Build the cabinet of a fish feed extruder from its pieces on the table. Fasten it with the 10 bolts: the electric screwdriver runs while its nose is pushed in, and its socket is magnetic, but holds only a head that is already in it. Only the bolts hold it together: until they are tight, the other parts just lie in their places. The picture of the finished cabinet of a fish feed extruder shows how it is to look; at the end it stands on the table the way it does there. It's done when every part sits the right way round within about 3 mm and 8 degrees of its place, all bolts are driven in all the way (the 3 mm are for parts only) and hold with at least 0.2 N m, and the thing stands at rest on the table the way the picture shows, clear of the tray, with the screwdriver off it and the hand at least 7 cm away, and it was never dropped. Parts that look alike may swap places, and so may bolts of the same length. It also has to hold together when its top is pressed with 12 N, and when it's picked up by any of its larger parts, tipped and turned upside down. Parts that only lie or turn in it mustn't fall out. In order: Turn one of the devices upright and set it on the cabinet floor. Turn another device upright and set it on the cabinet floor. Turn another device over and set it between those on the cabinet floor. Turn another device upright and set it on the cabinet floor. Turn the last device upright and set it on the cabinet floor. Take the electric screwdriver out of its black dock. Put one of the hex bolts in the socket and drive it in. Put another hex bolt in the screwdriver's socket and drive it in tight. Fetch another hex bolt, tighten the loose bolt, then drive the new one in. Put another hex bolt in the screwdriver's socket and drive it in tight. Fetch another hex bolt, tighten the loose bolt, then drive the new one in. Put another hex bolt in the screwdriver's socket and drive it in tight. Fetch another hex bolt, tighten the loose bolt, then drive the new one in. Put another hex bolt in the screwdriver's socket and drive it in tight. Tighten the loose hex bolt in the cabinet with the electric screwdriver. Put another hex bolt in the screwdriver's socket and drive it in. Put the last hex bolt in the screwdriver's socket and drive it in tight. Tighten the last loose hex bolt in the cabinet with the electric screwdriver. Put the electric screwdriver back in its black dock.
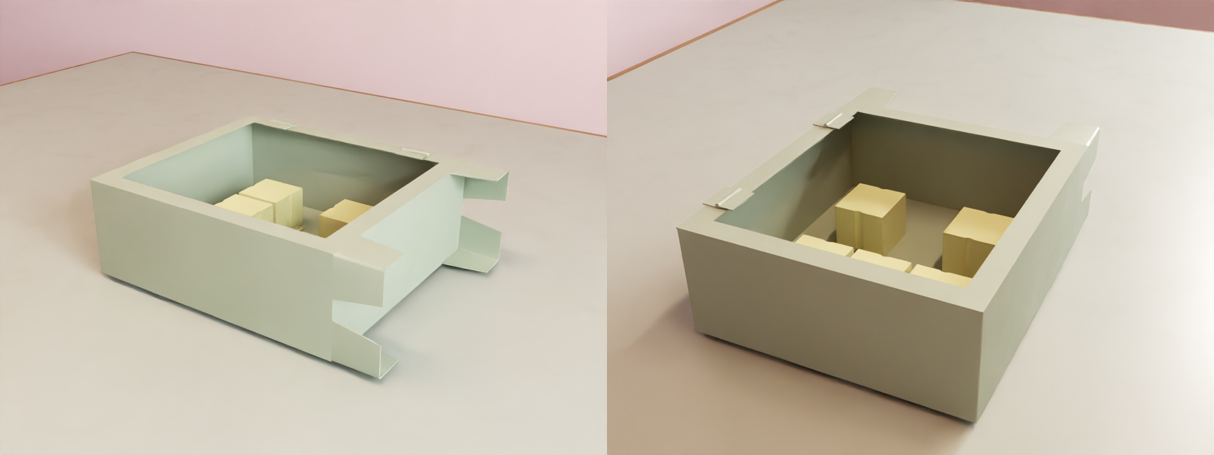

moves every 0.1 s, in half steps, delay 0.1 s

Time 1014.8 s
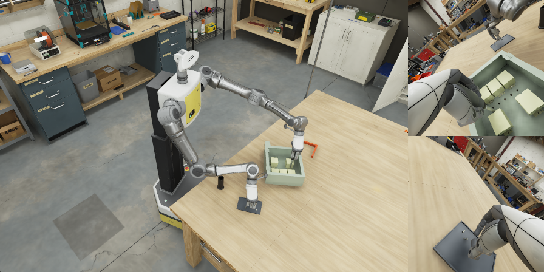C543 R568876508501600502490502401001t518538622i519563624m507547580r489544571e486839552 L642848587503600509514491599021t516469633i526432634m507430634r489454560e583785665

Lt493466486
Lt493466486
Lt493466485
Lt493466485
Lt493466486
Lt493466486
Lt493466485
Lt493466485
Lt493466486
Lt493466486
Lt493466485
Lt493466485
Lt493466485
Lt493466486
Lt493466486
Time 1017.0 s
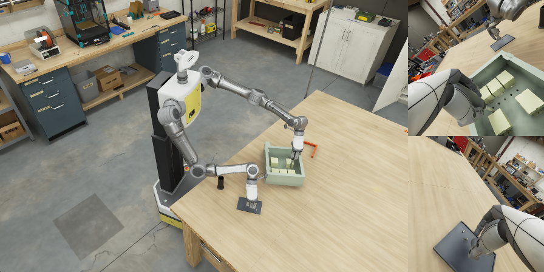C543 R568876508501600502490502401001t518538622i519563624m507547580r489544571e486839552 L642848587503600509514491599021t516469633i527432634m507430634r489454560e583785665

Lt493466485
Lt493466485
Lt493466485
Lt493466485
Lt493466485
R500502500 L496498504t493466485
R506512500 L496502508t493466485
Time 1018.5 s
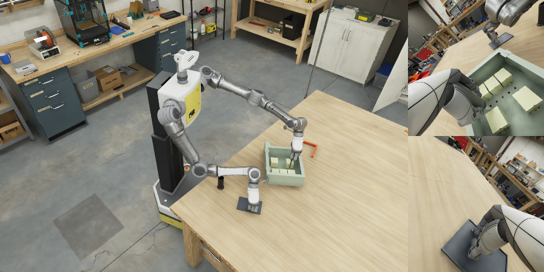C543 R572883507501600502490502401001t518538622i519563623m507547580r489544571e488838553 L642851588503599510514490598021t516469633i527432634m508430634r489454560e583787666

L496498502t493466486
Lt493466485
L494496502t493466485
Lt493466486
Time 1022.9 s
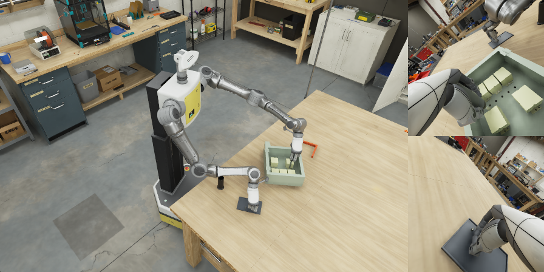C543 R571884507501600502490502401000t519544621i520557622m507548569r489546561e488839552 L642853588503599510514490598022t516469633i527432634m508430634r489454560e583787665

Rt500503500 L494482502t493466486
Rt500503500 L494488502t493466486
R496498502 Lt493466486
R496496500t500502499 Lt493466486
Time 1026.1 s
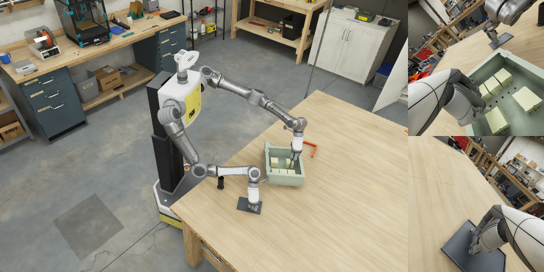C543 R571882507501600502490502401000t519544622i520557623m507548569r489546561e488838552 L641851588503599510514490598021t516469633i527432634m507430634r489454560e583786666

Lt493466486
Lt493466486
Lt493466486
Lt493466486
Lt493466486
Lt493466486
Lt493466486
Lt493466486
Lt493466486
Rt500504499 Lt493466486
Rt500504499 Lt493466486
Lt493466486
Rt500503498 Lt493466486
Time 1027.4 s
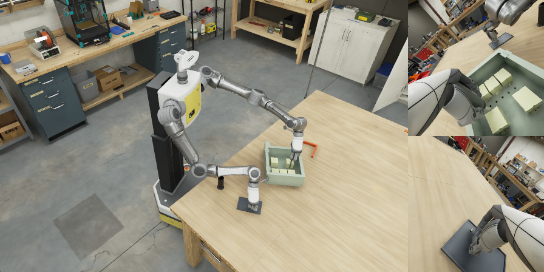C543 R571882507501600502490502401000t519545622i520557623m507548569r489546561e488838552 L641851588503599510514490598021t516469633i527432634m507430634r489454560e583786666

Rt500503498 Lt493466486
Rt500503498 Lt493466486
Rt500504499 Lt493466486
Rt500504499 Lt493466486
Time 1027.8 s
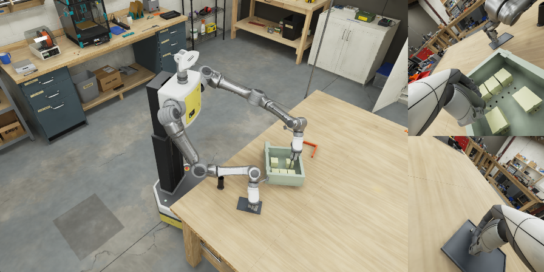C543 R571882507501600502490502401000t519544622i520556623m507548569r489546561e488838552 L641851588503599510514490598021t516469633i527432634m507430634r489454560e583786666

R498496500t500504499 L496492502t493466486
R498490500t500504498 L496488502t493466486
R498478502t500503498 L496480502t493466486
R500464502498498500500t500503499 L496470502t493466486
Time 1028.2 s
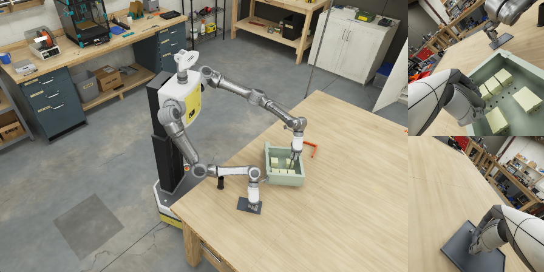C543 R571881507501600502490502401000t519545622i520557623m507548569r489546561e488838552 L641850588503599510514490598021t516469633i527432634m507430634r489454560e584786666

R506452502496490500500t500504499 L496456502t493466486
R512446502492482502500t500504499 L494440500t493466486
R520446505486470505500t500504498 L494426500t493466486
R526452507480460507500t500503498 L494414498t493466486
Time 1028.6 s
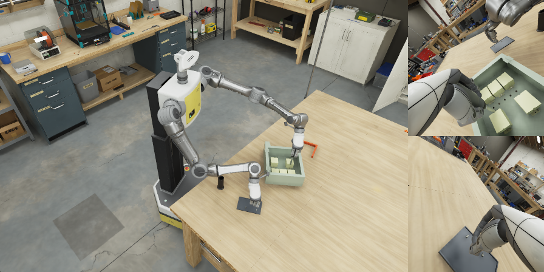C543 R573872507500600498499498400000t519545622i520557623m507548569r489546561e488838550 L641841588503599510514490598021t516469633i527432634m507430634r489454560e585783669

R528460509476452507500t500503499 L492412496t493466486
R529466515474448509500t500504499e487490465 L489416488t493466486
R527468519472446511500t500504499 L479424475t493466486m499518491
R527470523469446513500t500503499 L472434461500498500500t493466486
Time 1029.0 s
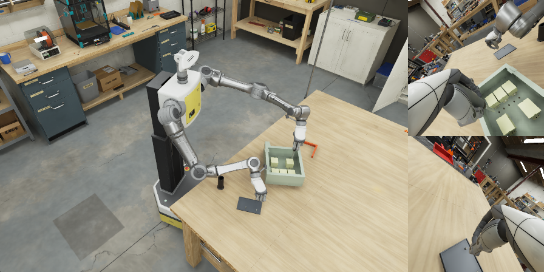C543 R580863508497598479534481408000t519545622i520557623m507548569r489546561e486836545 L640824586503599510514490598021t516469633i527432634m507430634r489454560e587776671

R523472529469446513500 L464446446500496500500t493466486e498468462
R521470533467448513500 L459454438502496502500t493466486
R519470535467448515500t500503498 L451458432500496502500t493466486
R516470539465450515500t500503498 L447462430500496500500t493466486
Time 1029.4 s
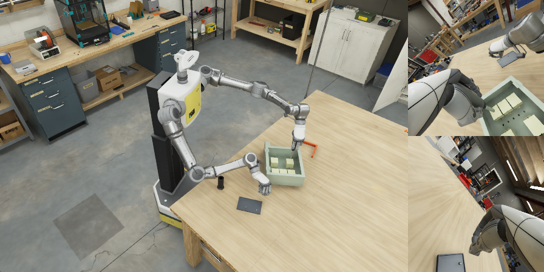C543 R586857513499590456567467433000t519545622i520557623m507548569r489546561e483834538 L633814574502599511512489599021t516469633i527432634m507430634r489454560e587770665

R514472543463450515500t500503499e492482462 L445464432500496500500t493466486
R512474549463452515500t500504499 L441464434500496500500t493466486
R510474552463452515500t500504499 L437464437500494500500t493466486
R508472556461452514500t500503499 L436462441498494498500t493466486
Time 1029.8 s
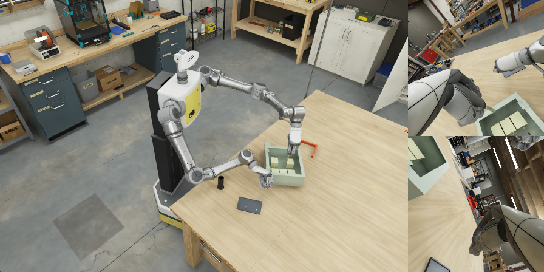C543 R590851522509576435588464470000t519545622i520557623m507548569r489546561e480831531 L622807560501599511509489599021t516469633i527432634m507430634r489454560e585767656

R504474560459454514500t500503499 L436462445498496498500t493466486
R499476562459454514500t500503499e501472468 L434464445498496500500t493466486e486480459
R497478564459456512500t500503499 L430468447498496500500t493466486
R493480566457456512500t500503499 L426476451498494500500t493466486
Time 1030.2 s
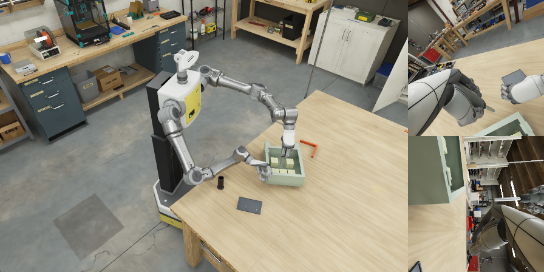C543 R592845533526556421595470511000t519545622i520557623m507548569r489546561e479827525 L609800547502599511505489599021t516469633i527432634m507430634r489454560e582764649

R489486568457456512500t500503499 L426488457t493466486
R489486564460460510500t500503499 L432500461498496500500t493466486
R496488548466466507500t500503499e509470474 L441512468498496498500t493466486
R507488524476474505500t500503499 L457522476t493466486
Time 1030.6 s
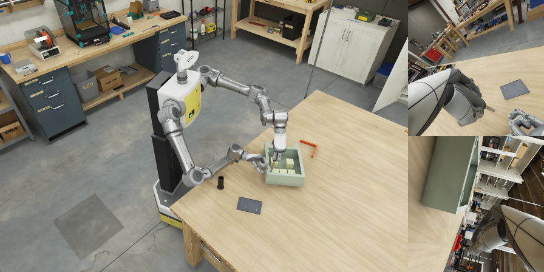C543 R591841547546534418589486544000t519545622i520557623m507548569r489546561e479822519 L594799538502599510502490599021t516469633i527432634m507430634r489454560e580764643

R516488499484482503500t500503499 L473524487498498500500t493466486
R523490481492490502500t500503499 L486520495t493466486
R523492475t500503499 L494510502t493466486
R517492479t500503499 L496502504t493466486
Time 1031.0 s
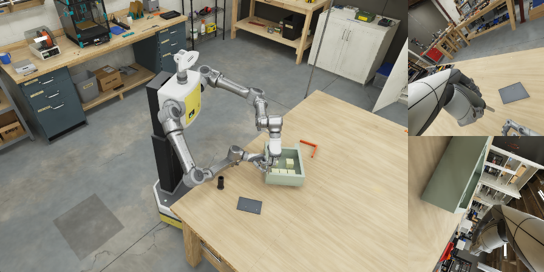C543 R595839546555526421583493555000t519545622i520557623m507548569r489546561e481816515 L589804534502600509500491600021t516469633i527432634m507430634r489454560e578767641

R509492486500500500500t500503499 Lt493466486
Rt500503499 Lt493466486
Rt500503499 Lt493466486
Rt500503499 Lt493467486
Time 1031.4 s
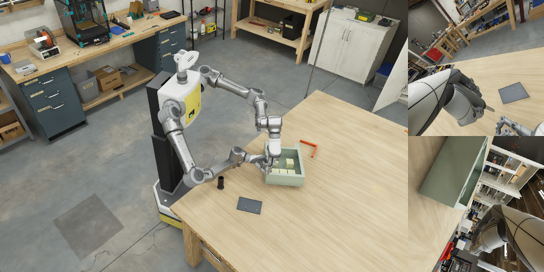C543 R597838543555527421583493555000t519545622i520557623m507548569r489546561e481815514 L589805534502600509500491600021t516469633i527432634m507430634r489454560e578768641

Rt500503499 Lt493467486
Rt500503499 Lt493466486
Rt500503499 Lt493466486
Rt500503499 Lt493466486
Rt500503499 Lt493467486
Rt500503499 Lt493467486
Rt500503499 Lt493466486
Rt500503499 Lt493466486
Rt500503499 Lt493467486
Rt500503499 Lt493467486
Rt500503499 Lt493467486
Rt500503499 Lt493466486
Rt500503499 Lt493467486
Rt500503499 Lt493467486
Rt500503499 Lt493467486
Rt500503499 Lt493467486
Rt500503499 Lt493467486
Rt500503499 Lt493467486
Rt500503499 Lt493467486
Rt500503499 Lt493467486
Rt500503499 Lt493467486
Rt500503499 Lt493467486
Rt500503499i501496498 Lt493467486
Rt500503499 Lt493467486
Rt500503499 Lt493467486
Rt500503499 Lt493467486
Rt499503499 Lt493467486
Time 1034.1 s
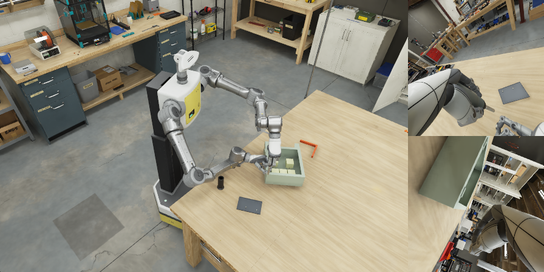C543 R597838543555527421583493555000t519545622i520557623m507548569r489546561e481815514 L589805534502600509500491600021t516469633i527432634m507430634r489454560e578768641

Rt499503499 Lt493467486
Rt500503499 Lt493467486
Rt500503499 Lt493467486
Rt500503499 Lt493467486
Rt500503499 Lt494467486
Rt500503499 Lt494467486
Rt500503499 Lt494467486
Rt500503499 Lt494467486
Rt500503499 Lt494467486
Rt500503499 Lt494467486
Rt500503499 Lt494467486m499519490
Rt500503499 Lt494467486
Rt500503499 Lt494467486
Rt500503499 Lt494467486
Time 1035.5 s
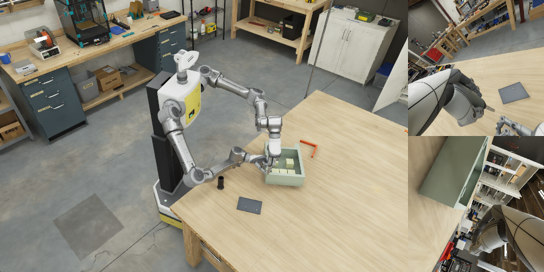C543 R597838543555527421583493555000t519545622i520557623m507548569r489546561e481815514 L589805534502600509500491600021t516469633i527432634m508430634r489454560e578768641

Rt500503499 Lt494467486
Rt500503499 Lt494467486
Rt500503499 Lt494467486
Rt500503499 Lt494467486
Rt500503499 Lt494467486
Rt500503499 Lt494467486
Rt500503499 Lt494467486
Lt494467486
Lt494467486
Lt494467486
Lt494467486
Lt494467486
Lt494467486
Lt494467486
Lt494467486
Lt494467486
Lt494467486
Lt494467486
Lt494467486
Lt494467486
Lt494467486
Lt494467486
Lt494467486
Lt494467486
Lt494467486m498519490
Lt494467486
Lt494467486
Lt494467486
Rt500503498 Lt494467486
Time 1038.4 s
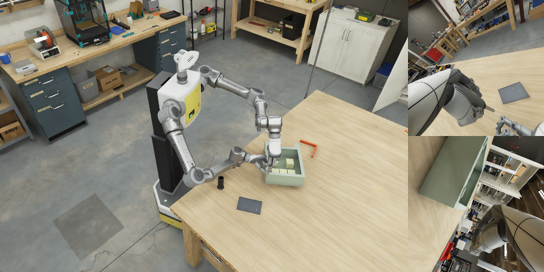C543 R597838543555527421583493555000t519545622i520557623m507548569r489546561e481815514 L589805534502600509500491600021t516469633i527432634m507430634r489454560e578768641

Rt500503498 Lt494467486
Lt494467486
Rt500504499 Lt494467486
Rt500504499 Lt494467486
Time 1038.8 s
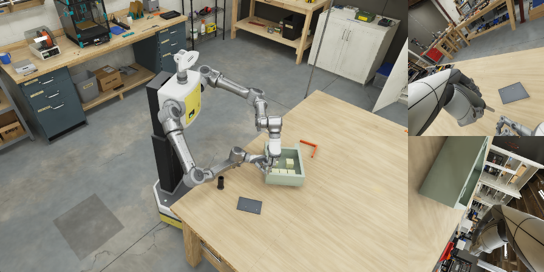C543 R597838543555527421583493555000t519544622i520556623m507548569r489546561e481815514 L589805534502600509500491600021t516469633i527432634m507430634r489454560e578768641

Rt500504499 Lt494467486
Lt494467486
Lt494467486
Lt494467486
Lt494467486
Lt494467486
Lt494467486
Lt494467486
Lt494467486
Lt494467486
Lt494467486
Lt494467486
Lt494467486
Lt494467486
Lt494467486
Lt494467486
Lt494467486
Lt494467486
Lt494467486
Lt494467486
Lt494467486
Lt494467486
Lt494467486
Lt494467486
Lt494467486
Lt494467486
Lt494467486
Lt494467486
Lt494467486i498513495
Lt494467486
Lt494467486
Lt494467486i497511496
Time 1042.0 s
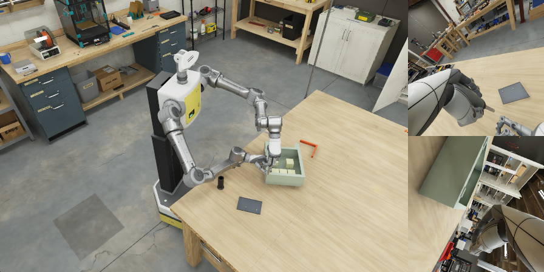C543 R597838543555527421583493555000t519545622i520556623m507548569r489546561e481815514 L589805534502600509500491600021t516469633i527432634m507430634r489454560e578768641

Lt494467486
Lt494467486
Lt494467487i497512496
Lt494467487
Lt494467487
Lt494467487
Lt494467486
Lt494467486
Lt494467486
Lt494467487
Lt494467487
Lt494467487
Lt494467486
Lt494467486
Lt494467486
Lt494467487
Lt494467487
Lt494467486
Lt494467486
Lt494467486
Lt494467487
Lt494467487
Lt494467486
Lt494467486
Lt494467486
Lt494467487
Lt494467487
Lt494467486
Lt494467486
Lt494467486
Lt494467487
Lt494467487
Lt494467486
Lt494467486
Lt494467486
Lt494467487
Lt494467487
Lt494467486
Lt494467486
Lt494467486
Lt494467487
Lt494467487
Lt494467486
Lt494467486
Lt494467486
Lt494467486
Lt494467487
Lt494467487
R496496498 L500496504500508500500t494467486
R490496490 L500496504500520500500t494467486
R485496479 L498496504500534500500t494467486
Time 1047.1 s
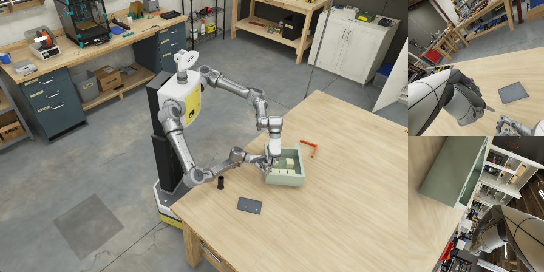C543 R597838542555527421583493555000t519545622i520556623m507548569r489546561e481815513 L589805535502600509504491599021t516469633i527432634m507430634r489454560e578768641

R483494471 L498494504500546500500t494467486
R483492469 L498494504500548500500t494467486
R483490471e483482479 L498494504500542500500t494467487
R487490481 L496494504500526500500t494467486
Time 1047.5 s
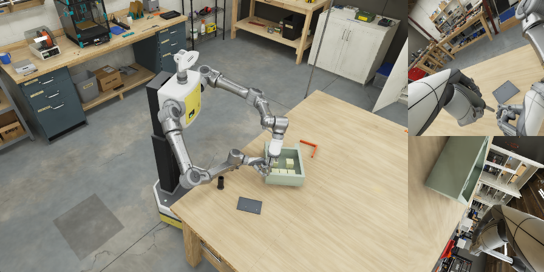C543 R593837536555527421583493555000t519545622i520556623m507548569r489546561e476813510 L590805535505600508534490593021t516469633i527432634m507430634r489454560e576766638

R494488492 Lt494467486
R498490500 L498496504500502500500t494467486
Lt494467487
Lt494467487
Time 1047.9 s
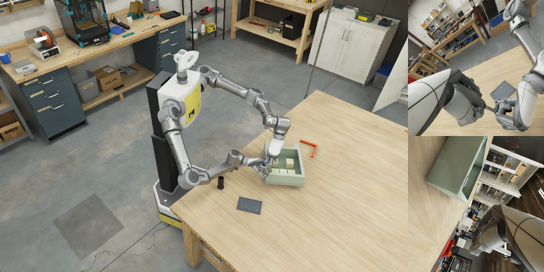C543 R592836534555527421583493555000t519545622i520556623m507548569r489546561e475811507 L590805535506600508542490590021t516469633i527432634m507430634r489454560e575765636

Lt494467486
Lt494467486
Lt494467486
L498494506t494467486
Lt494467486
Lt494467487
Lt494467486
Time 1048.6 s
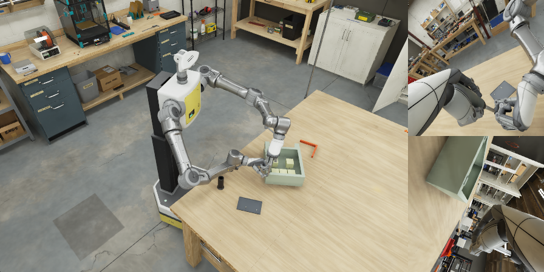C543 R592836534555527421583493555000t519545622i520556623m507548569r489546561e475811507 L590805535506600508542490590021t516469633i527432634m507430634r489454560e575765636

Lt494467486
Rt501503499 Lt494467486
Rt501503499 Lt494467486
Rt501503499 Lt494467486
Rt501503499 Lt494467486
Rt501503499 Lt494467486
Rt501503499 Lt494467486
Rt501503499 Lt494467486
Rt501503499 L498496504t494467486
Rt501503499 Lt494467486
Rt501503499 Lt494467486
Rt501503499 Lt494467486
Rt501503499 Lt494467486
Rt501503499 Lt494467486
Rt501503499 Lt494467486
Rt501503499 Lt494467486
R500494504t502503499 Lt494467486
R500492504t502503499 Lt494467486
R500492502t502503499 Lt494467486
R498494502t502503499 Lt494467486
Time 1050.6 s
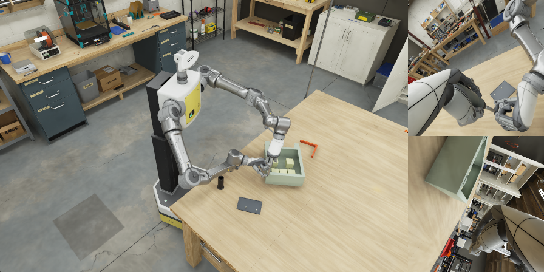C543 R593835534555527421583493555000t519545622i520556623m507548569r489546561e475810507 L590805535506600508542490590021t516469633i527432634m507430634r489454560e575765636

R498494504t502503499 Lt494467486
R498496506t502503499 Lt494467486
R496496506t502503499 Lt494467486
Rt502503499 Lt494467486
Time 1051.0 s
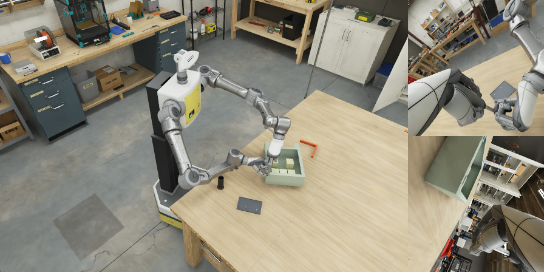C543 R592835534555527421583493555000t519545622i520556623m507548569r489546561e475810507 L590805535506600508542490590021t516469633i527432634m507430634r489454560e575765636

R496496500t502503499 Lt494467486
R498496498t502503499 Lt494467486
R502496500t502503499 Lt494467486
R504496502t502503499 Lt494467487
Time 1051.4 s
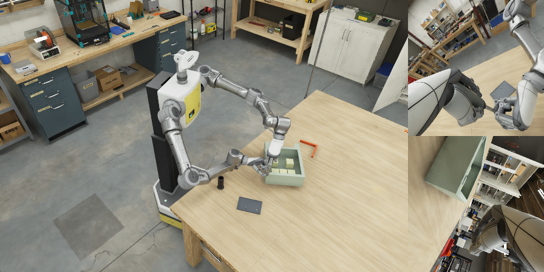C543 R592834534555527421583493555000t519545622i520556623m507548569r489546561e474810507 L590805535505600508542490590021t516469633i527432634m507430634r489454560e575765635

R502496506t502503499 Lt494467487
Rt502503499 Lt494467486
R496496506t502503499 Lt494467486
R494496504t502504498 Lt494467486
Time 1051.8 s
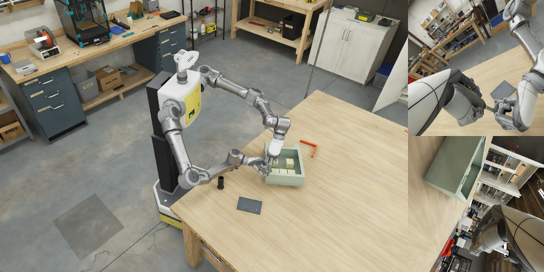C543 R593834534555527421583493555000t519545622i520556623m507548569r489546561e475810507 L590805536506600508542490590021t516469633i527432634m507430634r489454560e575765636

R494496500t502504498 Lt494467486
R498498498t502505498i500495497 Lt494467486
R502498500t502505499 Lt494467487
Rt502505499i501495498 Lt494467487
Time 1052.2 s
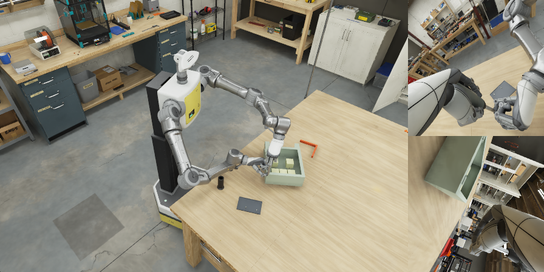C543 R592834534555527421583493555000t519545622i520557623m507548569r489546561e474810507 L590805535505600508542490590021t516468633i527432634m507430634r489454560e575765635

R502496506t502504498 Lt494467487
R500494508t502504498 Lt494467486
R498494508t502504498 Lt494467486
R494496504t502505498 Lt494467486
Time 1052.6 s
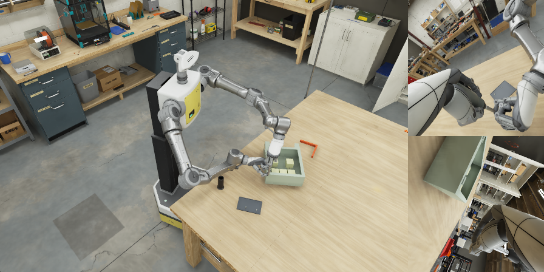C543 R593834534555527421583493555000t519544622i520556623m507548569r489546561e475810507 L590805535506600508542490590021t516469633i527432634m507430634r489454560e575765636

R496496502t502505498 Lt494467486
R498496500t502505498 Lt494467486
R500496502t502505498 Lt494467486
Rt502505498 Lt494467486
